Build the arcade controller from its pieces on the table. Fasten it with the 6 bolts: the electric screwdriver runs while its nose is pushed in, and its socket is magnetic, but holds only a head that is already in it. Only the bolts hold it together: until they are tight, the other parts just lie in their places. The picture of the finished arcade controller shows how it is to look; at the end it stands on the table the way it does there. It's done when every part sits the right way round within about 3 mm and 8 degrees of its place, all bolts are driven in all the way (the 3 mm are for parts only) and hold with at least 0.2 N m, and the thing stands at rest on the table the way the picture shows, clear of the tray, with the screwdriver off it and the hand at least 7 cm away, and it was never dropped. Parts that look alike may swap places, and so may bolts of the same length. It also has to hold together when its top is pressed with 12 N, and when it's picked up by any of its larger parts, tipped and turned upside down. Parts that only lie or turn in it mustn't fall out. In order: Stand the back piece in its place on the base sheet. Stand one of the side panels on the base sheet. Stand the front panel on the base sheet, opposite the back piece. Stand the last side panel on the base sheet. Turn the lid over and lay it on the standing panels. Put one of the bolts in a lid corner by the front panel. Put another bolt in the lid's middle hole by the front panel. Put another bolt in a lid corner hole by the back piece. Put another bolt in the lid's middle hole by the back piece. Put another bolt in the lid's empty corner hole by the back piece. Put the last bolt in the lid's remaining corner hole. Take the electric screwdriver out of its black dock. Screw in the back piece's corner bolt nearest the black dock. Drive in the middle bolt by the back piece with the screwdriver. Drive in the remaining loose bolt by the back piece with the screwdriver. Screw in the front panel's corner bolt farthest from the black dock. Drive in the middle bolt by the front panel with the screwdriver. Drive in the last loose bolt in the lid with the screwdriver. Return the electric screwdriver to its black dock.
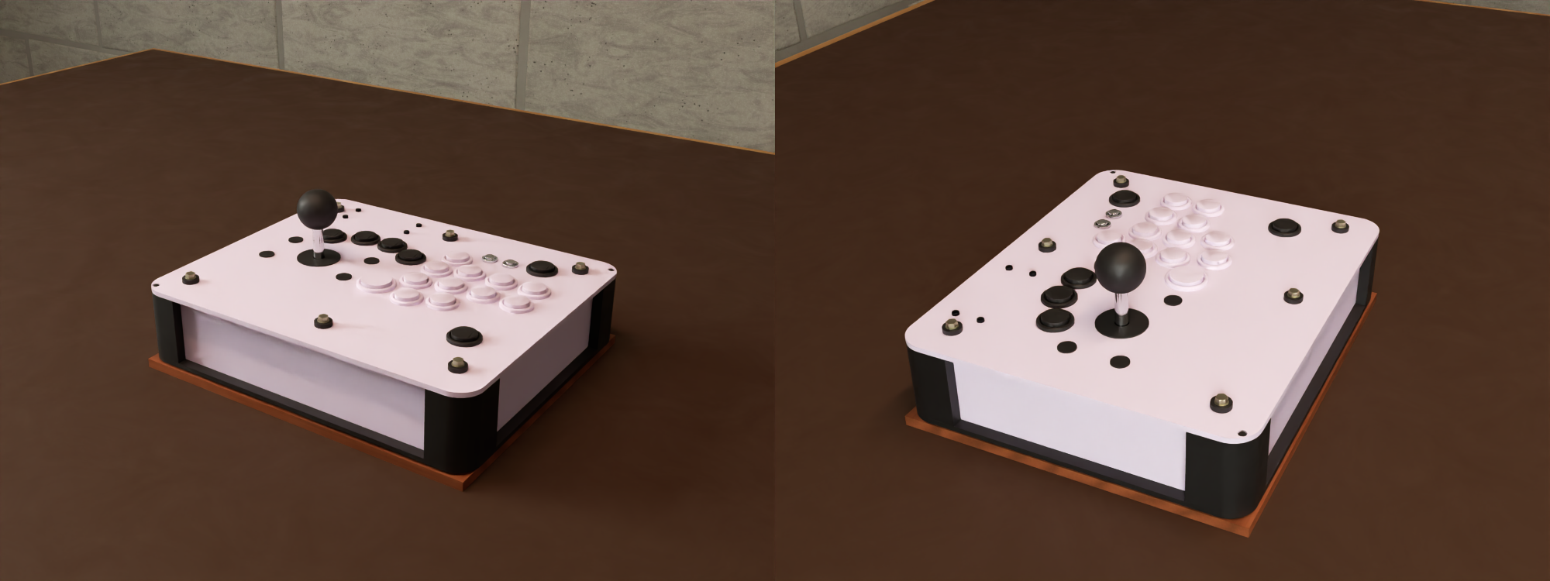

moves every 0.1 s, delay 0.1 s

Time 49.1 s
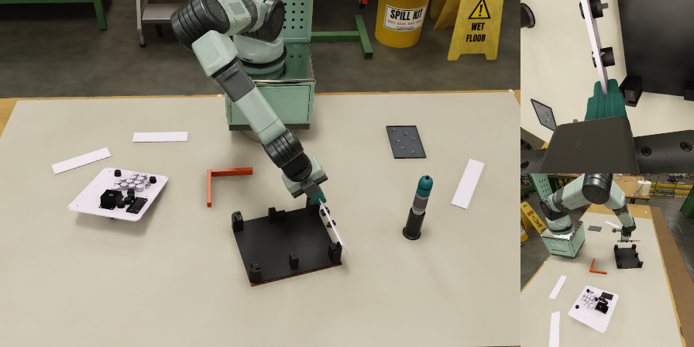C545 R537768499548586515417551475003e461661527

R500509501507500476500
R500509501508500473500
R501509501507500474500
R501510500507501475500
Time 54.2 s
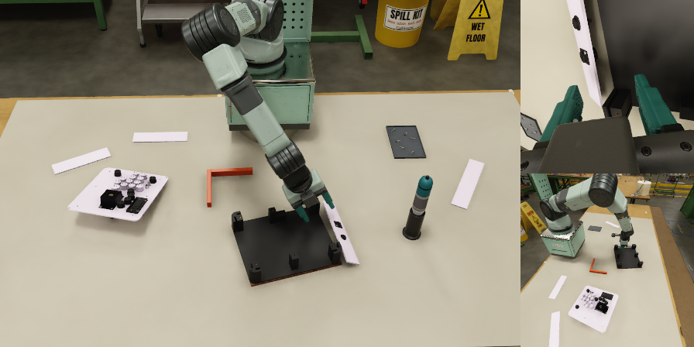C545 R536779499536593511411537474063e471662523

R500500500493500523500
R500500499494500519505
R500500500496499515500
R500500500498500510500
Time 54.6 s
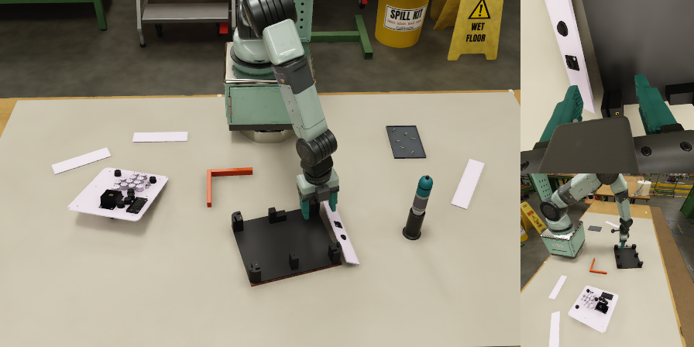C545 R536778498507600502404507472063e502649527

R500500500498500505500
R499500500499500502497
hold
hold
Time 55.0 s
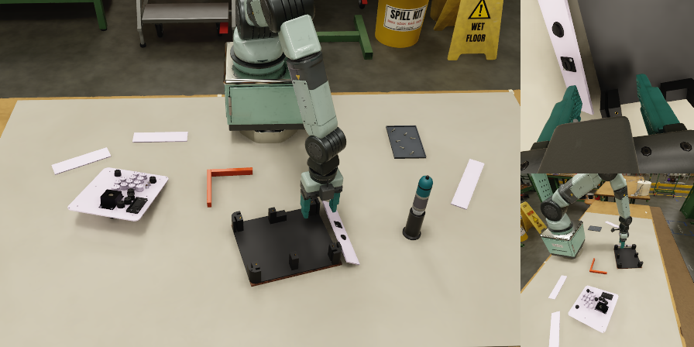C545 R535778499500600500404500472065e511648529

R501500500
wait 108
R501500501500500500503
R505500503500500501500
R509500505500501502495
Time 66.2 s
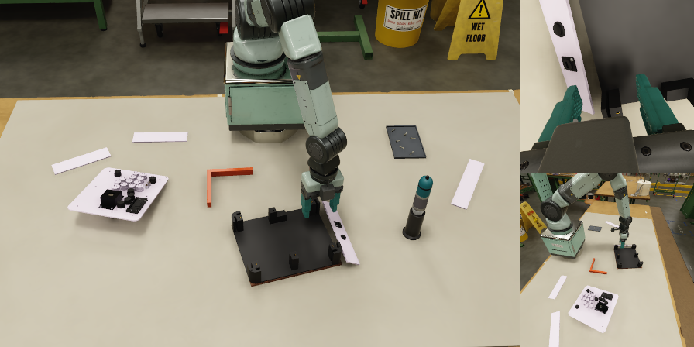C545 R536778499499600500404499471068e512648529

R515500507499502502500
R518500508499503503489
R520499509499503504500
R518500507499503503500
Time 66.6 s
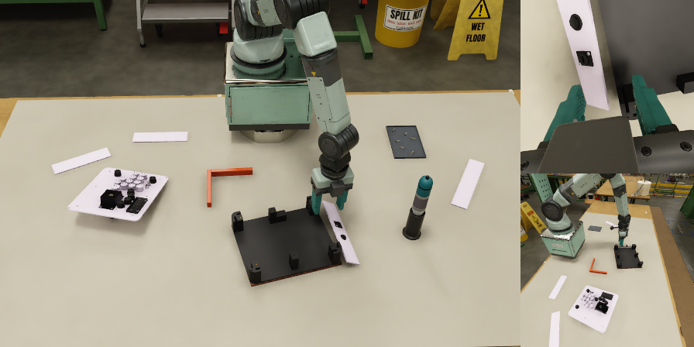C545 R542778502496600499403496474057e519647531

R513505506499502502500
R507510504e510508498
R503514502500501501500
R501515501
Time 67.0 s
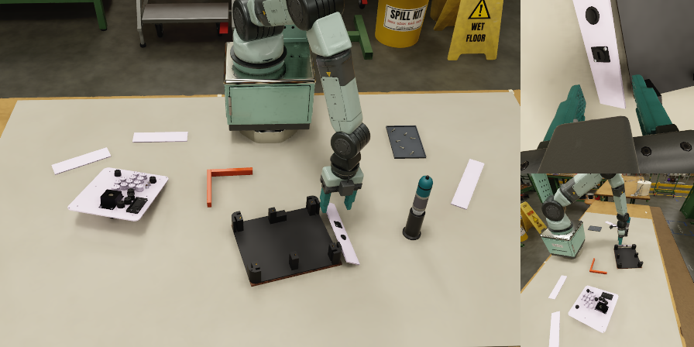C545 R547782504493600498403493477057e527650533

R500514501
R500512500
R500511500
R500509500
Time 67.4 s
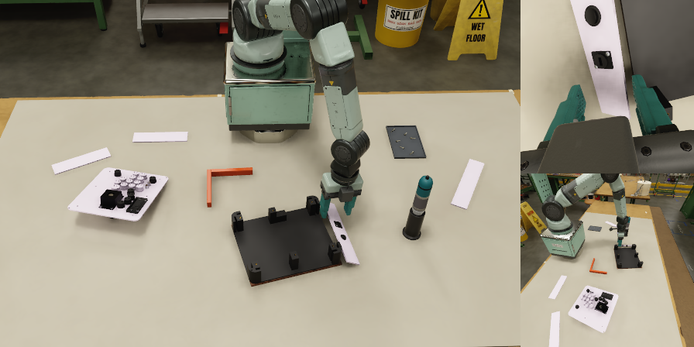C545 R547786504493600498403493477057e529653531

R503506501500501500500
R504504501500503500500
R505502501500504500500
R505501501500504500503
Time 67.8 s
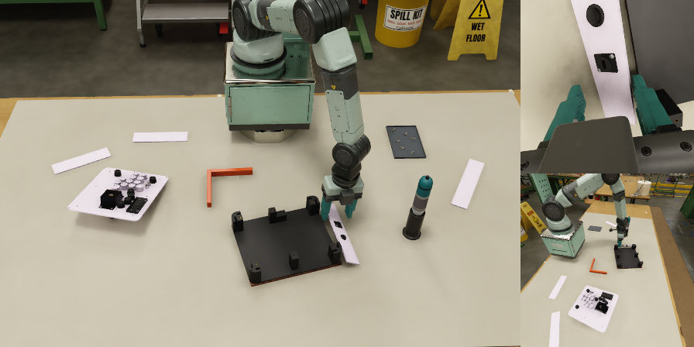C545 R548789504493600499402493481057e531656531

R505501501500504500500
R503502500500503500494
R501502500500503500500
R499503499500502500490
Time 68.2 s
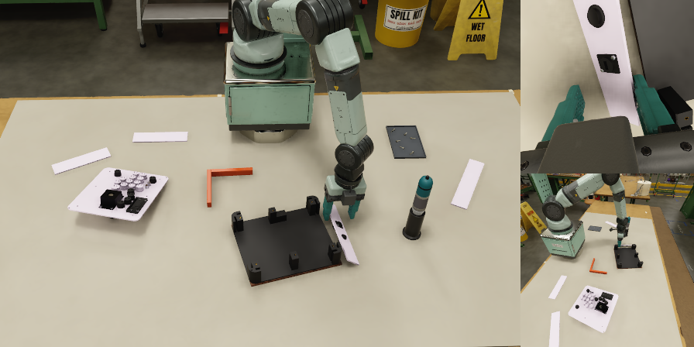C545 R550790505493600499401493485051e532657531

R498504499
R497504499
R498503500
R498502500
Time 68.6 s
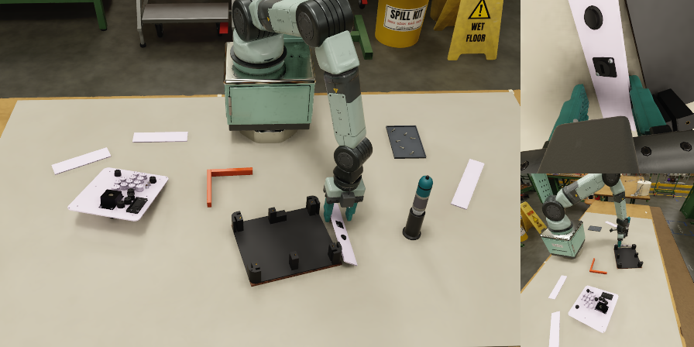C545 R549791504493600499401493486049e532658530

R499502500
R499501500500500500503
hold
R500500500500500500481
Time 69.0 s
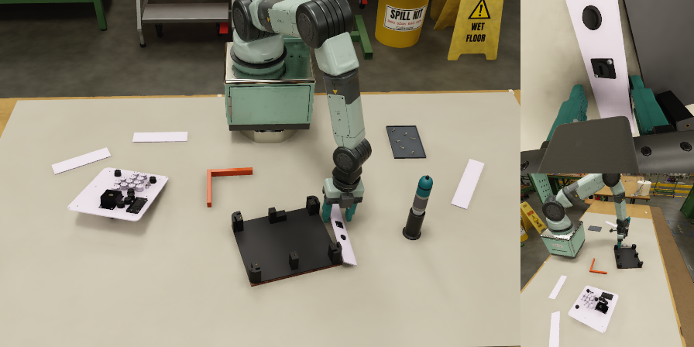C545 R549791504493600499401493486052e532658530

hold
hold
hold
hold
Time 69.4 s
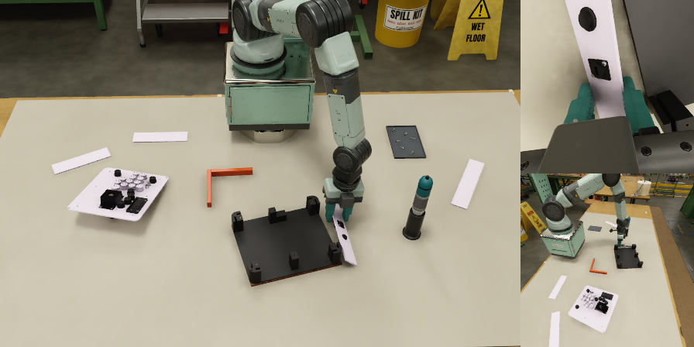C545 R549791504493600499401493486035e532658530

R500501500500500500494
hold
R499502500500500500494
hold
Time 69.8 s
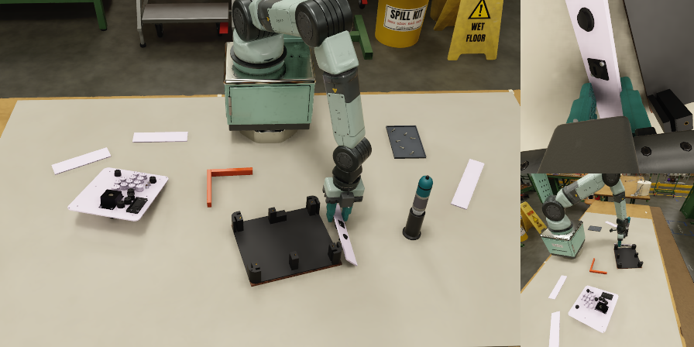C545 R549791504493600499401493486030e532657530

R499503500500500500493
R499502500
R499502501500500501493
R499501501
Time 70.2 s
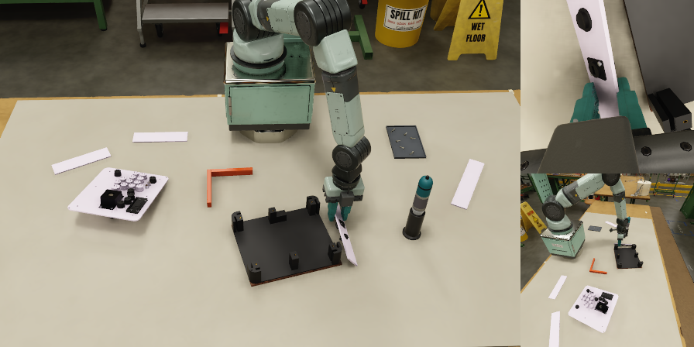C545 R549790504494600499401494486024e531657530

R498501501500500500492
R499500501
R498501501501500500493
R499500501501500500500
